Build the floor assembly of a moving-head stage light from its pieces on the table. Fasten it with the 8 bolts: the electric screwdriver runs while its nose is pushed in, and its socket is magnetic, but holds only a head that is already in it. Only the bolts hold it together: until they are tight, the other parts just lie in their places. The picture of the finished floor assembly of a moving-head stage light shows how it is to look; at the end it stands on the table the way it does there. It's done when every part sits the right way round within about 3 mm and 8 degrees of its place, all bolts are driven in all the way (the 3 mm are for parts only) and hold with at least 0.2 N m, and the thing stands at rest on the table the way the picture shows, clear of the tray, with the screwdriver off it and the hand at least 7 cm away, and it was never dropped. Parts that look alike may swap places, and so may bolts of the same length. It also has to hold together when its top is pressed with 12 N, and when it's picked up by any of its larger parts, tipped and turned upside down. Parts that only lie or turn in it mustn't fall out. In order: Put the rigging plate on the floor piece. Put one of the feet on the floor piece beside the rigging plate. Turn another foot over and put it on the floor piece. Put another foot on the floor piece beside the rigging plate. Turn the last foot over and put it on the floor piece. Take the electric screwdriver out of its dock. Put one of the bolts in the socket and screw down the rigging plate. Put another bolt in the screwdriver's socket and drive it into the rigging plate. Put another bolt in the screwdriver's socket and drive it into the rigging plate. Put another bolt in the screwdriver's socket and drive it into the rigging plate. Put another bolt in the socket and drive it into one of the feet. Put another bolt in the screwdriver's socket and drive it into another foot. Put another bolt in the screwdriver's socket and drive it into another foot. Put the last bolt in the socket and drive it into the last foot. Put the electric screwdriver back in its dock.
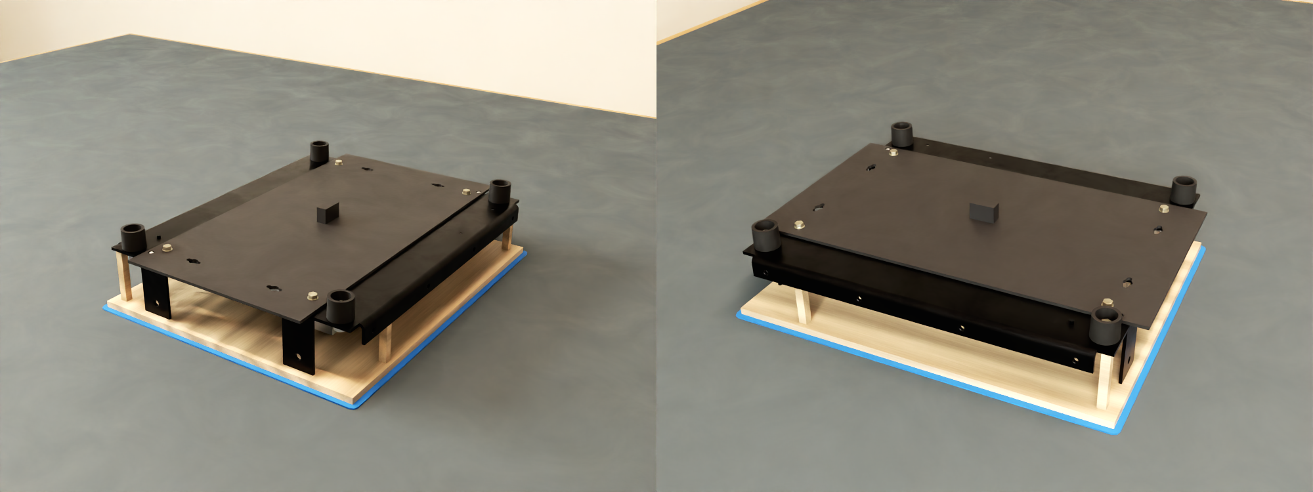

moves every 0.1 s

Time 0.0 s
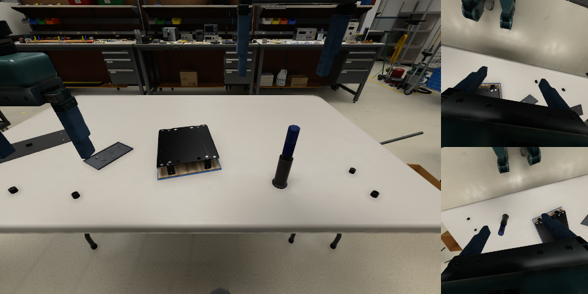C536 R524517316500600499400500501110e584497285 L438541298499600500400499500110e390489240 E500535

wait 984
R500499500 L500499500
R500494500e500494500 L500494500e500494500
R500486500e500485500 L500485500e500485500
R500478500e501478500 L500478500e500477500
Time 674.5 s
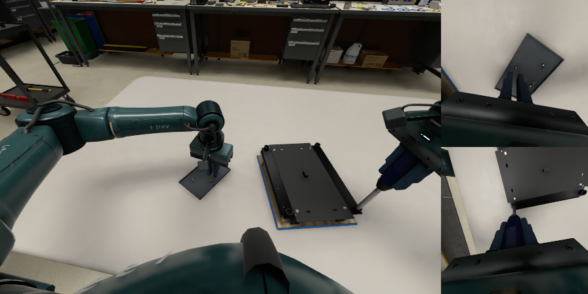C545 R585577304499600499492500600029e630536245 L492617337500600500408500538010e420554317 E510545

hold
hold
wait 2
Re497528507
hold
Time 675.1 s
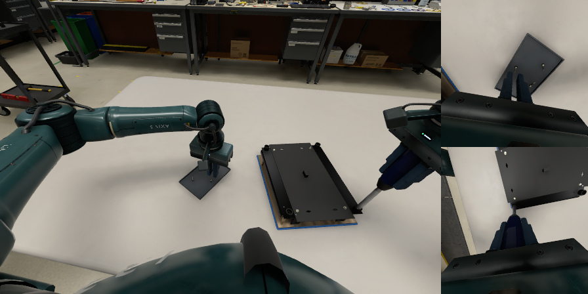C545 R585576304499600500492500600029e630540246 L492617337500600500408500538010e420555317 E510545

hold
hold
hold
hold
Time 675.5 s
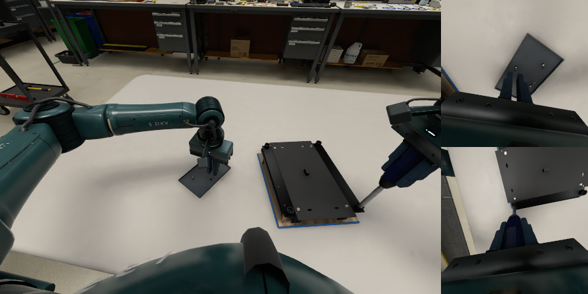C545 R586575305499600499492500600029e631541247 L493615337500600500407500538010e420554317 E510545

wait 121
R500500500
R500502500
R500504500
R500506500
hold
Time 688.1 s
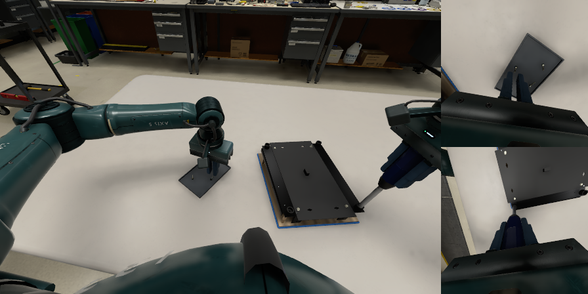C545 R586576305499600499492500600029e631541247 L493615337500600500407500538010e420554317 E510545

hold
hold
hold
hold
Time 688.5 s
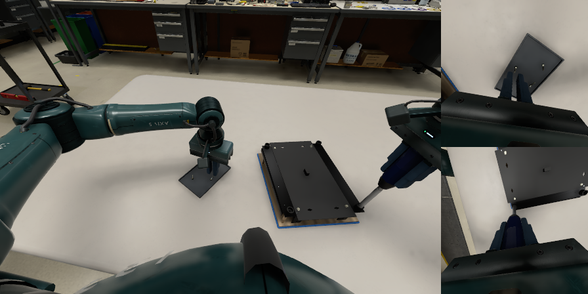C545 R586576305499600500492500600029e631541247 L493615337500600500407500538010e420554317 E510545

R500504500e499506501
hold
R500505500 L500501500
L500505500500501500500
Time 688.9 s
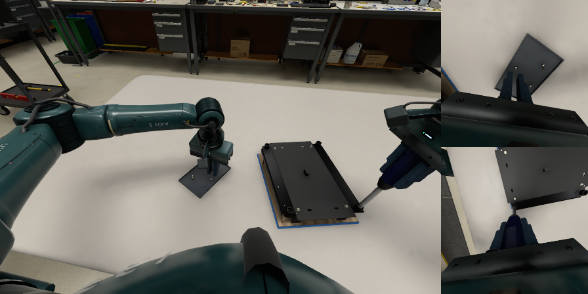C545 R585576304499600500492500600029e630542247 L492615337500600500408500539010e420554318 E510545

L500509499
L501510499499501500500
R500505500 L501509500
L500508500
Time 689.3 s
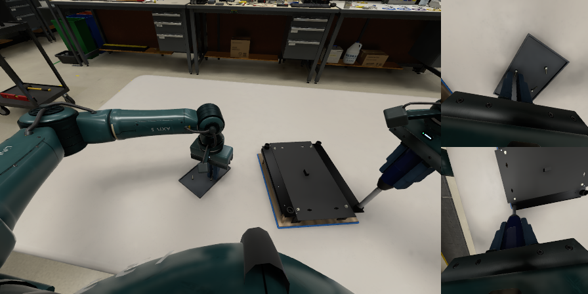C545 R585576304499600500492500600029e630542247 L493619336500600499408500540010e420555317 E510545

L499507501
hold
hold
R500505500 L500501500500500500490
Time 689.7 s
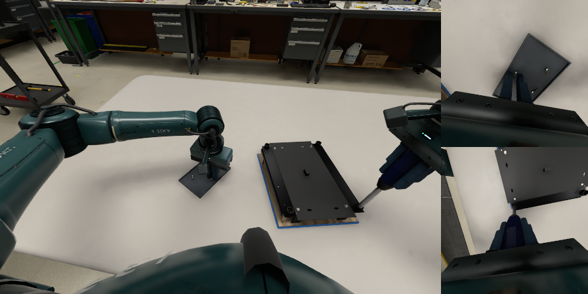C545 R585576304499600500492500600029e630542247 L492620336500600500408500540010e420556317 E510545

hold
hold
hold
R500505500
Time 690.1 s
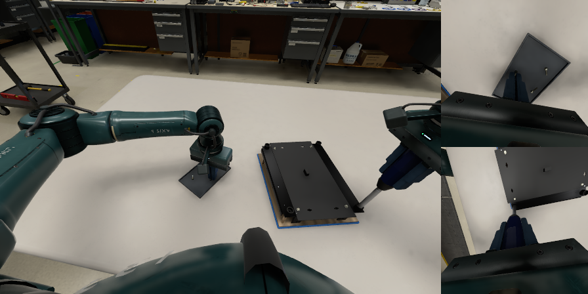C545 R585576304499600500492500600029e630542246 L492620337500600500408500540002e420556317 E510545

hold
hold
hold
hold
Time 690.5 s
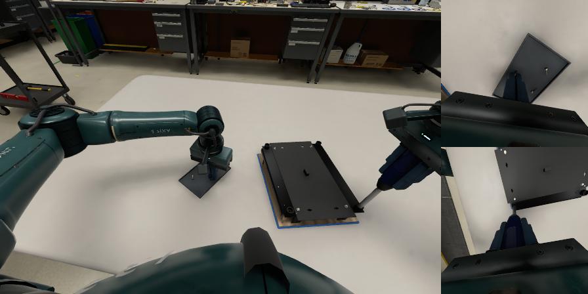C545 R585576304499600500492500600029e630543246 L492620336500600500408500540002e420556317 E510545

R500505500
hold
hold
hold
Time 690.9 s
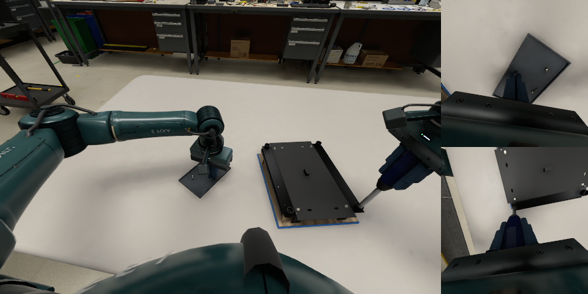C545 R585577304499600500492500600029e630543246 L492620336500600500408500540002e420556317 E510545

R500505500
hold
hold
hold
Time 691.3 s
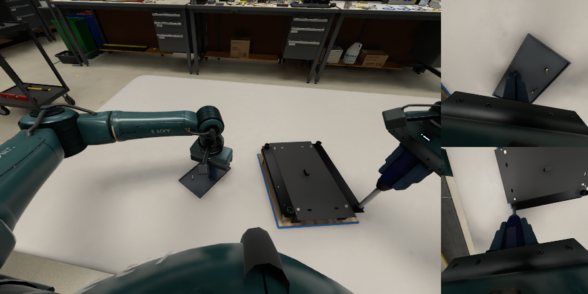C545 R585577304499600500492500600029e630543246 L492620336500600500408500540002e420556317 E510545

hold
R500505500
hold
hold
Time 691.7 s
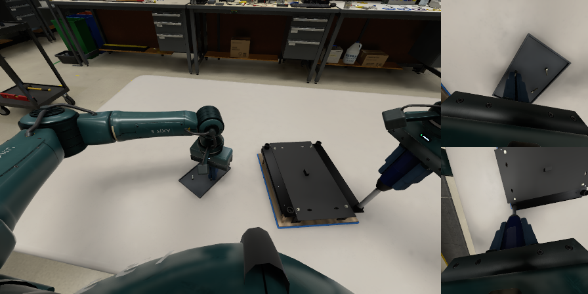C545 R585577304499600500492500600029e630543246 L492620336500600500408500540002e420556317 E510545

hold
hold
R500505500
hold
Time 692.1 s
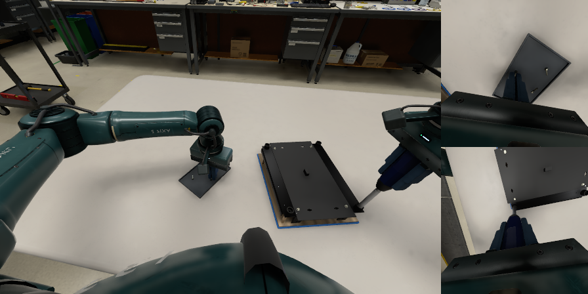C545 R585577304499600500492500600029e630543246 L492620336500600500408500540002e420556317 E510545

hold
hold
hold
R500505500
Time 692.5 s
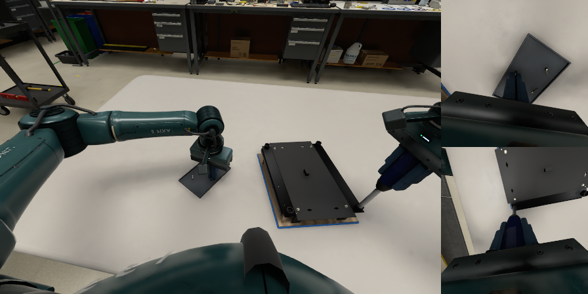C545 R585577304499600500491500600029e630543246 L492620336500600500408500540002e420556317 E510545

hold
hold
hold
hold
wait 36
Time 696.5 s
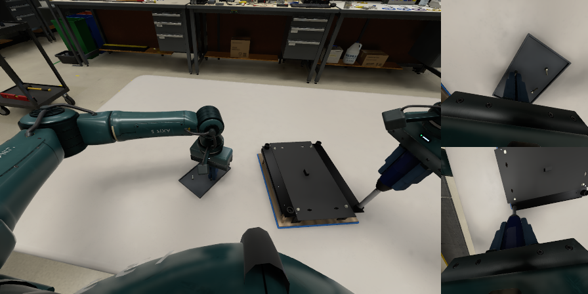C545 R585577304499600500492500600029e630543246 L492620336500600500408500540002e420556317 E510545

hold
hold
hold
hold
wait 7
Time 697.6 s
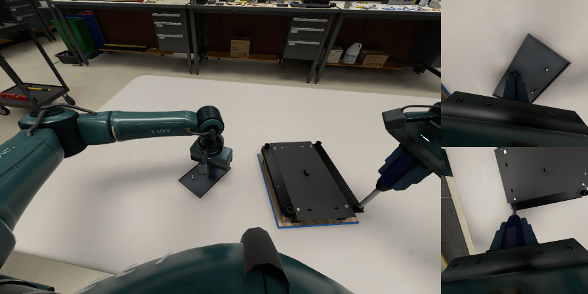C545 R585577304499600500492500600029e630543246 L492620336500600500408500540002e420556317 E510545

hold
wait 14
R500500500 L501497500500498498500
R500495500 L503494500499496496500
R499491501 L508494499498489492500
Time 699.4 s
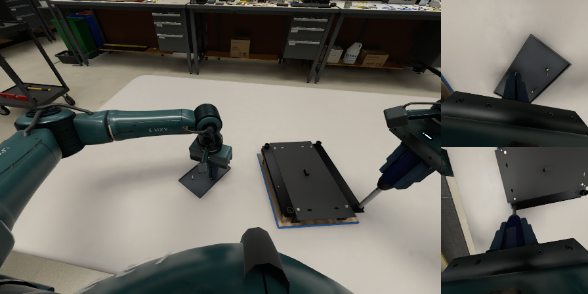C545 R585576304499600499492501600029e630542246 L493618336505600499406505535002e419556317 E510545

R498485501500501500500 L513496498497482487500
R493479503500504500500e497488510 L514497496495479485500
R486476505500508500500e495481515 L516496495493478483500
R475478507500513500500e492476521 L516496496492478483500e485515490
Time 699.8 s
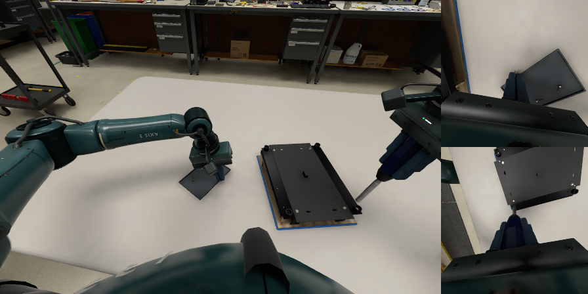C545 R581569306499600499502501600029e628540251 L500619334529596495404529502002e414561313 E510545

R466482508500517500500e488475526 L514496496491478483500
R463484509500519499500e484475528 L514494496489479483500
R461486509500520500500 L514492497488479484500
R461488509500522500500e480482529 L514492495486480484500
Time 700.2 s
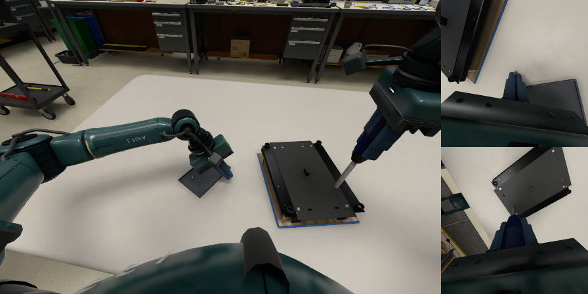C545 R565560311499600499530501595029e623528264 L507614333553584493420548465002e408566308 E510545

R461488510500523500500 L513489496484481484500
R461489510500523500500 L511489495483483484500
R461491511500524500500 L510489495482483484500
R460491511500524500500 L509486495481484485500
